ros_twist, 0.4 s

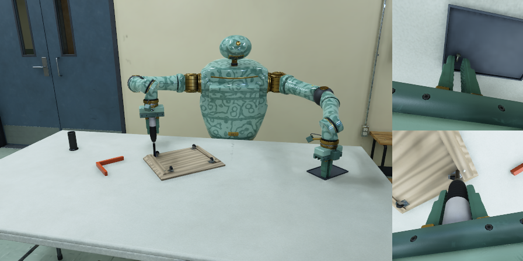R 502 -387 150, -1 0 -100, 27 -96 0, 31. L 651 365 17, 1 1 -100, -51 86 0, 12. Base. Camera 1825 -62 578, -95 -9 -30, -9 100 -2

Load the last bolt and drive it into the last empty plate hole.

right_twist: {linear: {x: 0.000, y: 0.000, z: 0.000}, angular: {x: 0.00, y: 0.00, z: 0.00}}
right_gripper: {position: 0.001}
left_twist: {linear: {x: 0.002, y: 0.002, z: -0.004}, angular: {x: 0.00, y: 0.00, z: 0.00}}
left_gripper: {position: 0.012}
cmd_vel: {linear: {x: 0.000, y: 0.000}, angular: {z: 0.000}}
